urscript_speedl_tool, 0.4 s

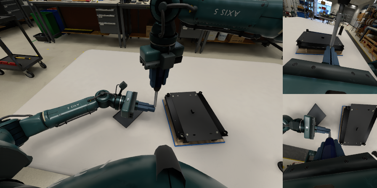R 55 247 303, 1 100 -1, 94 0 34, 29. L 46 393 306, 98 15 -11, -12 1 -99, 2. Base. Head 10 45. Camera 1261, 0 71 71, 100 0 0

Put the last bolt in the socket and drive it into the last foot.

speedl(in_tool([-0.001, -0.003, -0.002, 0.01, -0.01, 0.95]), a=5) # right
rq_move(255) # right
speedl(in_tool([0.000, 0.000, 0.000, 0.00, 0.00, 0.00]), a=5) # left
rq_move(255) # left
set_base([0.000, 0.000, 0.000])
set_head([0.00, 0.00])
